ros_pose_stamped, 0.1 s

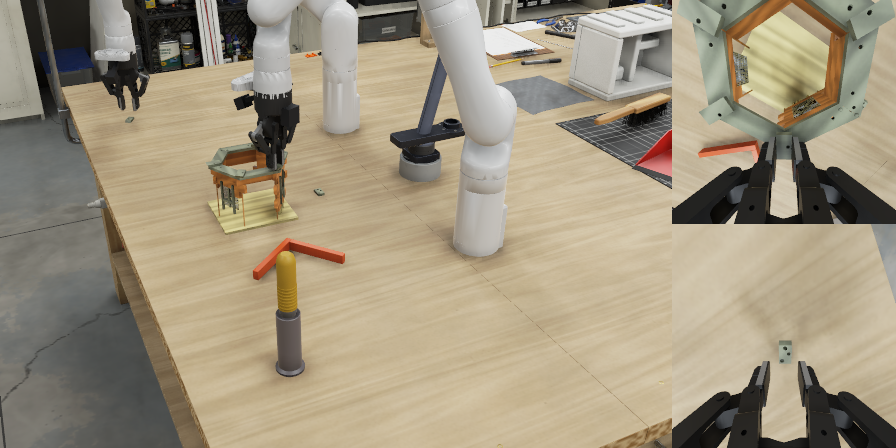R 567 -620 55, 1 0 -100, 85 -53 1, 30. L 394 74 157, 1 0 -100, -87 -49 -1, 15. Camera 864 1395 827, -36 -78 -51, -91 42 0
right_pose: {position: {x: 0.5668, y: -0.6203, z: 0.0551}, orientation: {x: 0.875, y: 0.484, z: 0.003, w: 0.003}}
right_gripper: {position: 0.0296}
left_pose: {position: {x: 0.3941, y: 0.0743, z: 0.1567}, orientation: {x: -0.863, y: 0.506, z: -0.005, w: 0.001}}
left_gripper: {position: 0.0149}

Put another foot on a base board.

left_pose: {position: {x: 0.3950, y: 0.0739, z: 0.1547}, orientation: {x: -0.863, y: 0.506, z: -0.005, w: 0.001}}
left_gripper: {position: 0.0002}
